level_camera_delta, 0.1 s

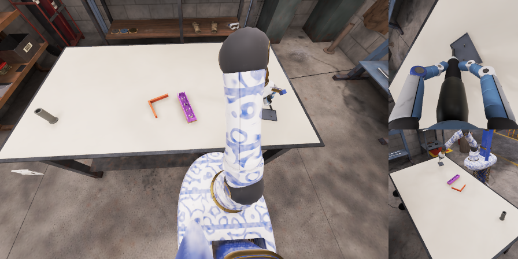R 386 578 501, 57 82 9, -78 57 -26, 23, tips 0 -19 146, 17 10 146, -17 9 147. Base. Camera 700, 0 88 48, 100 0 0

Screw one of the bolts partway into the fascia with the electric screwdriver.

R479515498501501480485t498524487i476483483m529483480 B500500500
